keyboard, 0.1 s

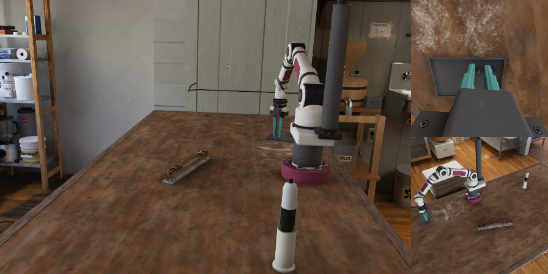R 360 444 1782, -1 100 -1, -86 0 51, 16. Camera 470, 1 25 97, 100 -2 0

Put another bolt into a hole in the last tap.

> f2 x7
